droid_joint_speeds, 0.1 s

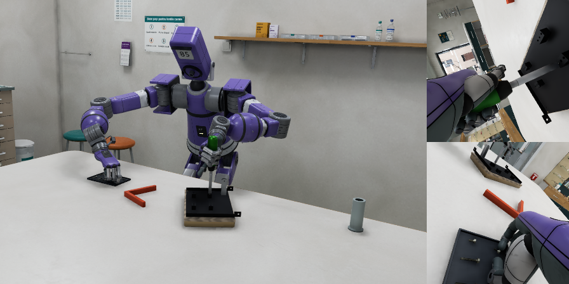R joints 110 47 -88 79 109 -43 -42, 615 -152 759, 5 9 -99, 48 87 11, 6, tips 18 32 105, 18 63 108, 6 44 74, -10 40 66. L joints 107 53 -74 98 16 -59 -8, 708 317 920, 59 72 -36, -75 66 9, 0, tips 63 -97 79, 21 -31 73, 5 -28 61, -11 -25 58. Torso joints 292. Base. Camera 2004 725 1324, -92 -31 -23, -33 94 4

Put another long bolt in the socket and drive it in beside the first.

[-0.31, -0.01, 0.51, 0.01, -0.35, -0.23, 0.12, 0.91, -0.002, -0.005, 0.009, 0.000, 0.000, 0.000, 0.000, 0.000, 0.000, 0.000, 0.000, 0.000, 0.01, 0.00, 0.00, 0.01, 0.01, -0.01, -0.01, 1.00, 0.000, 0.000, 0.000, 0.000, 0.000, 0.000, 0.000, 0.000, 0.000, 0.000, 0.000, 0.000, -0.005, 0.000, 0.000, 0.00]
